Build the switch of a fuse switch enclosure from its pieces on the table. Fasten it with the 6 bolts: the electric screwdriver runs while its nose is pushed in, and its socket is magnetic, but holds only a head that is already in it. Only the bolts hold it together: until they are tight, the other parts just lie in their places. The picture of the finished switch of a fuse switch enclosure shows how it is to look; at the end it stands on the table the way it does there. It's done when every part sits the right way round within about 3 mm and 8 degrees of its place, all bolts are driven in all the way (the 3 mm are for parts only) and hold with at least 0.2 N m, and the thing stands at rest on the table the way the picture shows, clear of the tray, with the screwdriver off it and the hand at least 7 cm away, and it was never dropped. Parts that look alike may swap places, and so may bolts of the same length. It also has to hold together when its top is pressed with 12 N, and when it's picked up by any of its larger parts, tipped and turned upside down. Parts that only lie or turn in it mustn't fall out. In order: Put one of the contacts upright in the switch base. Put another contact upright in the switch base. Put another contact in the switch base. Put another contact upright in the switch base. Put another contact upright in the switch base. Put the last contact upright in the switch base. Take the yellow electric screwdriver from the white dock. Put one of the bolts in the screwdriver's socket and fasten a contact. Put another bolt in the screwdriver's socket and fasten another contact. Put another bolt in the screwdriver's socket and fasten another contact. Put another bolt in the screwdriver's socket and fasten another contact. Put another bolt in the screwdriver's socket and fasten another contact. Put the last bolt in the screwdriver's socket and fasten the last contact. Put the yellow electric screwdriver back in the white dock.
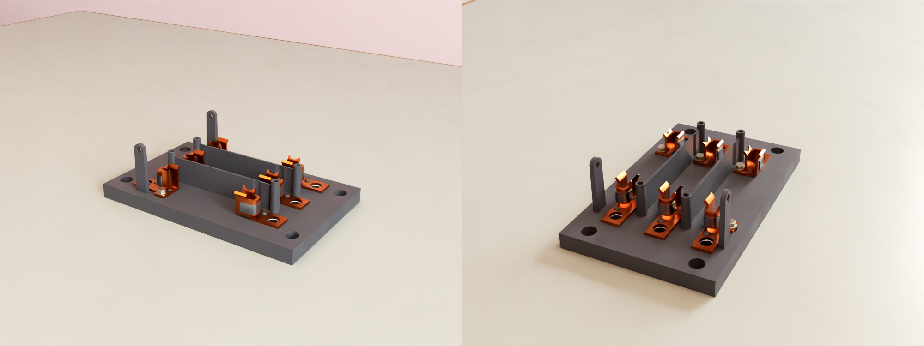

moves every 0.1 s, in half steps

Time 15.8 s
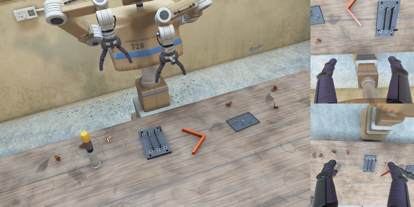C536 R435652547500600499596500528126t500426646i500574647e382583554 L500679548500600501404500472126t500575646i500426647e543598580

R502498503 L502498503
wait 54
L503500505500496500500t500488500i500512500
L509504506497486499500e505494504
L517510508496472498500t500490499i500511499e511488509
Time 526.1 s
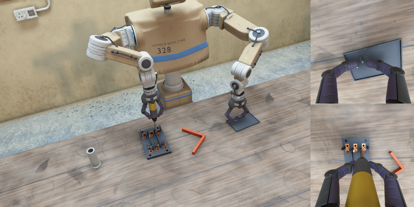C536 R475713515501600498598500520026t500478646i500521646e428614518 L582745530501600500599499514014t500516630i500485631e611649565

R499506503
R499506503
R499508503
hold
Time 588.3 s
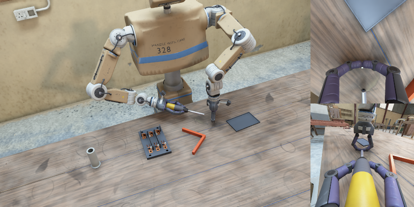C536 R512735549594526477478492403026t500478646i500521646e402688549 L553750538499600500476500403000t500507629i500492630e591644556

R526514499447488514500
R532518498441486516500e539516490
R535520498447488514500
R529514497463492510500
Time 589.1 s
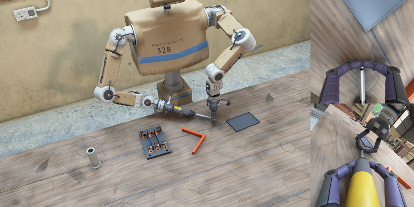C536 R521741547593526475491450414026t500478646i500521646e412693548 L553750538499600500476500403000t500508630i500493630e591644556

Lt500497499
hold
hold
L502500503
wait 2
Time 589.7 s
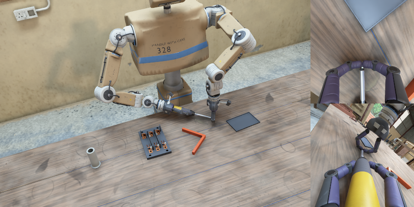C536 R521741547593526475491450414026t500478646i500521646e412693548 L553750538499600500476500403000t500507630i500493630e591644556

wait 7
R504498499
R506500498
R509500499
R507500500
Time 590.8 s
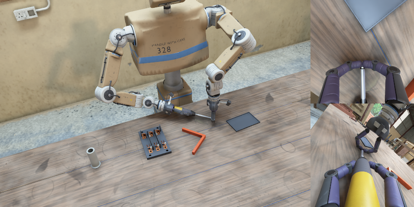C536 R521741546593526475491450414026t500478646i500521646e413693548 L553750538499600500476500403000t500507630i500493630e591644556

R506500501
R507498503519504497500
R505498504542510491500
R505498504536508493500 Li500507496
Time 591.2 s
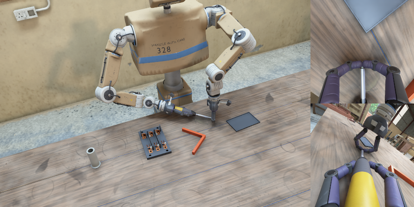C536 R522741547593526475486463408026t500478646i500521646e413694549 L554750538499600500476500403000t500508630i500493630e591644556

R503498505511502498500
R502498503515502497500e506500494
R504498502538508491500
R503498501534508494500
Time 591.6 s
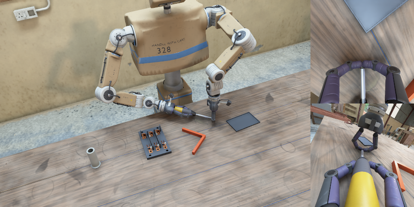C536 R522741547594526476481479404026t500478646i500521646e412694549 L554750538499600500476500403000t500508630i500493630e591644556

R504498502512502499500
R504498502515504497500
R503498505538510491500
R503498505533508492500
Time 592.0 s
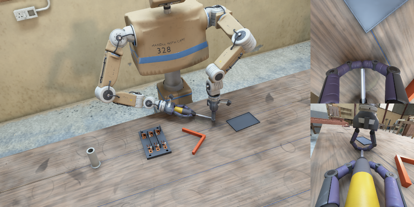C536 R522741547594526476476497403026t500478646i500521646e412694550 L554750538499600500476500403000t500508630i500493630e591644556

R505496504511502498500
R504498502513502498500
R503498501538508491500e501498497
R503498501536508493500
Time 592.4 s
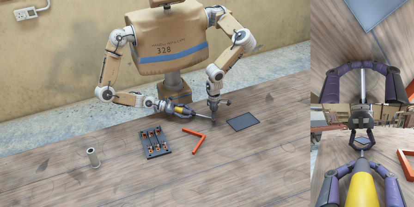C536 R522741547594526477473513405026t500478646i500521646e411695550 L554750538499600500476500403000t500508630i500493630e591644556

R504498502513502498500
R505498504513504498500
R505498504536510493500
R505496504536508493500
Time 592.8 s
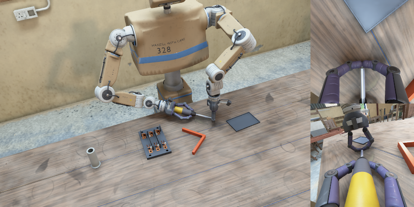C536 R522741547594526477469531410026t500478646i500521646e411695551 L554750538500600500476500403000t500508630i500493630e591644556

R504498502512502499500
R504498502513502498500
R504498502538510491500
R504498502535508491500
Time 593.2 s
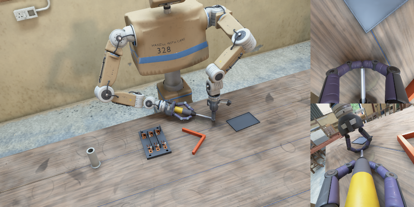C536 R523741547594526477467547418026t500478646i500521646e410695552 L554750538499600500476500403000t500508630i500493630e591644556

R502498503509502499500e506498494 L499502503
R502498503495498503500
hold
hold
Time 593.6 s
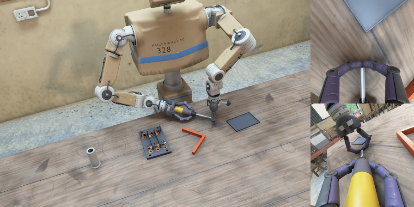C536 R523741547594526477467550420026t500478646i500521646e411695552 L553750538499600500476500403000t500508630i500493629e591644556

hold
hold
R501496502491496504500
R500496500468490510500
R501498497459488511500
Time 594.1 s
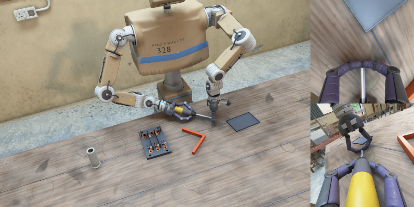C536 R523741547594526478469537413026t500478646i500521646e411695551 L553750538499600500476500403000t500508630i500493629e591644556

R502498499478494507500
R500498500491498504500 L499498503i500506497
R500498500474494508500
R501498502462490511500
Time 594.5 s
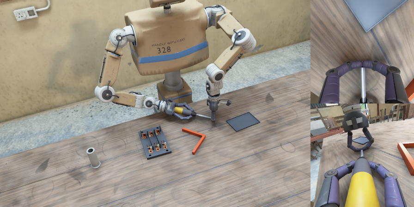C536 R523741546594526477471520406026t500478646i500520646e411695551 L553750538499600500476500403000t500508630i500493630e591644556

R501498502480494506500
R502498503492498503500 L501502502
R502498506474494508500e509500492
R503496508462490511500
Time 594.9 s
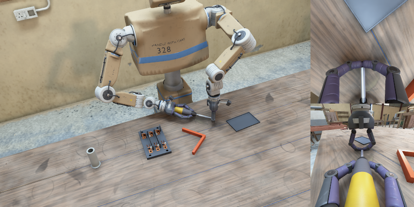C536 R523742547594526477475503403026t500478646i500521646e412694550 L553750538499600500476500403000t500507630i500493630e591644556

R504496507480494506500
R503496505491498504500 L499498503
R502496503474492508500
R502496503463488510500
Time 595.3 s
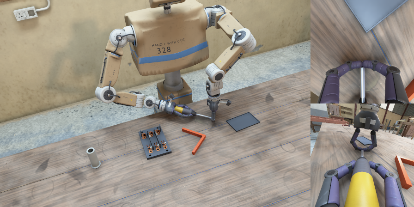C536 R523741547593527476479485403026t500478646i500521646e413695549 L553750538499600500476500403000t500507630i500493630e591644556

R502498503480494506500 L501502502
R502498503492498503500
R500498500474492508500
R499498498462488511500
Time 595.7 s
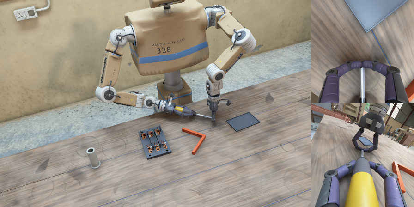C536 R523741547593526475484468406026t500478646i500521646e413695549 L554750538499600500476500403000t500507630i500493630e591644556

R500498500480494506500
R501498502492496503500
R501498502474492508500e509494489
R500498500462490511500
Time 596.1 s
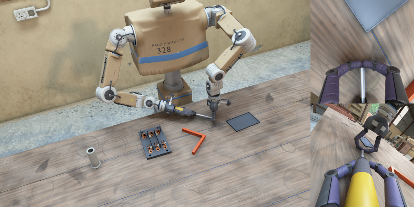C536 R523741547593526475490452413026t500478646i500521646e414694548 L554750538499600500476500403000t500507630i500492630e591644556

R501498502480494506500
R501498502503500501500
L498500501
hold
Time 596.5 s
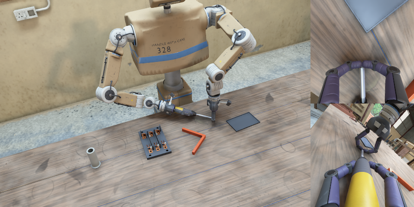C536 R523742546593526476491450414026t500478646i500521646e414694548 L554750538499600500476500403000t500507629i500492630e591644556

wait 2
Lt500498499i500506497
L498498501t500499500i500502499
L501496502t500501500i500499500
L501494502t500503500i500497500
L501492502t500506500i500495500
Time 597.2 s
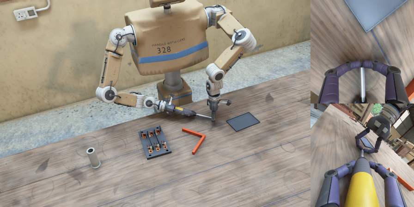C536 R523742546593526476491450414026t500478646i500521646e414694548 L554749538499600500476500403002t500509630i500490630e591644556

L506484501t500508500i500492500
R501496504 L509476503i500494500
R498490504 L516468502i500497501
R495486503 L516466499
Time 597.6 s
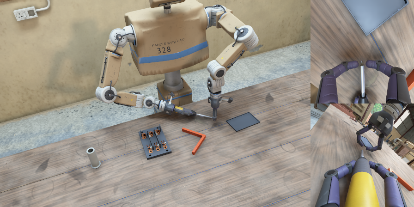C536 R522741547593526476491450414026t500478646i500520646e414694548 L555746538499600500476500403015t500516630i500484630e593641556

R492476503 L513470498
R491470504 L509480499
R491472504 L506488501
R492478503
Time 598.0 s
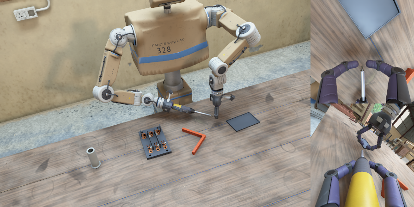C536 R520736547593527476492450414026t500478646i500520646e411691547 L557741538499600500476500403016t500516629i500484631e595638557

hold
hold
R501496502
hold
hold
hold
hold
hold
hold
hold
hold
hold
hold
hold
hold
hold
hold
hold
Rt500521492
hold
hold
Rt500522491
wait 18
R497494499498500501500 L504494502t500508501i500492500
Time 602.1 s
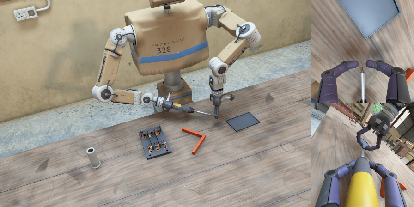C536 R520735547593526476491450414026t500478646i500520646e410691546 L557741538499600500476500403016t500516629i500484631e595638557

R491486494493496507500 L511486502499496503500
R481474486486488512500 L522472504498488504500t500507501
R468458474476478521500e465426444 L537456509498478508500t500502500
R454444461467468530500 L550442510500470510500
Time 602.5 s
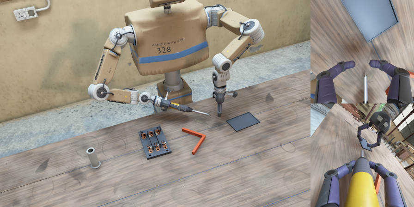C536 R516731544593532480503442419026t500478646i500520646e405683541 L562736538496600499485498401031t500524631i500477631e602634560

R444428449457458536500 L560432510501466512500
R436418442451450538500 L566424509499462513500
R434418445451446538500 L570420511500460514500
R435422450455448537500 L571420512502460513500
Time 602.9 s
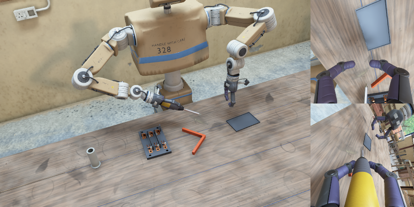C536 R504717533586550496541425448026t500478646i500520646e394655531 L574722539488599496511497401031t500524630i500476631e620626572

R433420451454448539500 L577416513503458515500
R433424454455450540500e492388498 L575416515504458517500
R434428455459450542500 L573416516506460516500
R431430455461452546500 L574416513506460516500
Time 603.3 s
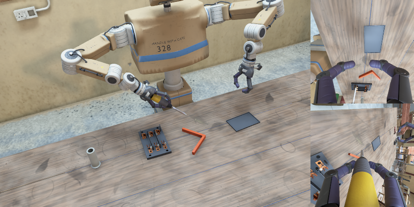C536 R491704525572569504569429487026t500478646i500520646e390632532 L588706542480598493537501407031t500524630i500476631e633618589

R423440460466458550500 L571422515507462514500
R419446465472468555500e535412498 L564422512507464514500
R412458470478480561500 L560428510507468514500
R409474469486492565500 L553438507508470512500e501480531
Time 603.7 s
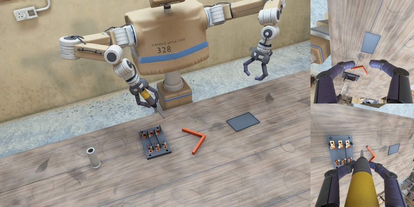C536 R472693516538592501590463524026t500478646i500520646e395615532 L603689544470595490562511422031t500524630i500476631e639617603

R418492468494502562500 L539450505506478508500
R432512471499510552500 L525470505505486504500
R454526482499510534500 L512486504
R475532495499506520500e535500481
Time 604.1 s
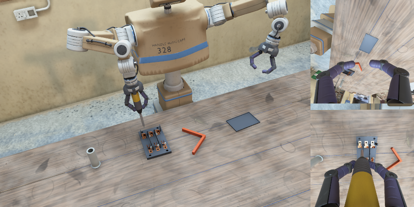C536 R458694510506600498597494521026t500478646i500520646e406608528 L609683545467594490569517430031t500524630i500476631e639614606

R488528501 Le497492495
R497518502
hold
hold
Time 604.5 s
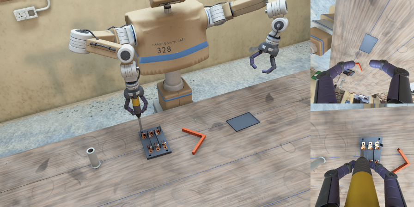C536 R456700510500600498598500520026t500478646i500520646e409609526 L609682545467594490569516430031t500524630i500476631e638613606

R498496501
hold
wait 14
R499500503
R497508502
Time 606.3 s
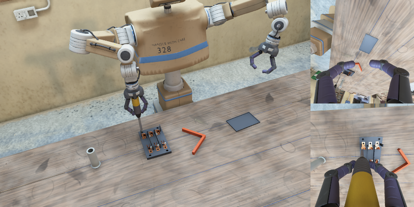C536 R456700510500600497598500520026t500478646i500520646e409609526 L609682545467594490569516430031t500524630i500476631e638613606

R497516502
R497522502
R498524504
R499522503
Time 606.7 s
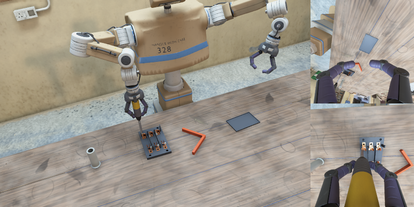C536 R456705510500600498598500520026t500478646i500520646e409612524 L609682545467594490569516430031t500524630i500476631e638613606

R498514501
R498508501
hold
hold
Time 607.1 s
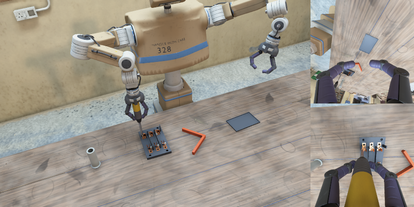C536 R456708510500600498598500520026t500478646i500520646e409614524 L609682545467594490569516430031t500524630i500476631e638613606

hold
hold
hold
hold
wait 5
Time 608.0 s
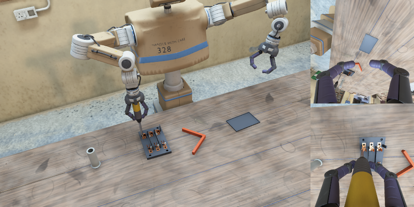C536 R456708510500600497598500520026t500478646i500520646e409614524 L609682545467594490569516430031t500524630i500476631e638613606

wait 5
R499498503
R499502503
R499506503
R501506502497500499500
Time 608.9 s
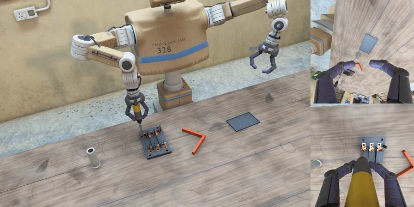C536 R456709510500600497598500520026t500478646i500520646e409614523 L609682545467594490569516430031t500524630i500476631e638613606

R501506502
R499506503
R497504502
R497502502
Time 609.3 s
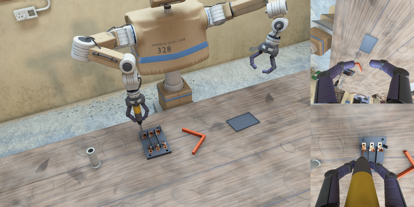C536 R456711510501600496598500520026t500478646i500520646e410616523 L609682545467594490569516430031t500524630i500476631e638613606

R498502501
hold
hold
hold
hold
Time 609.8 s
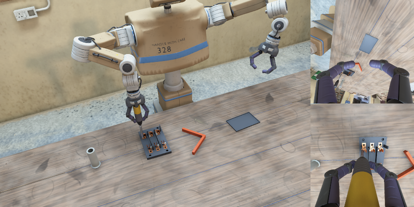C536 R456712510501600497598500520026t500478646i500520646e410616523 L609682545467594490569516430031t500524630i500476631e638613606

hold
R499498503
R499502503
R499506503
R498506504
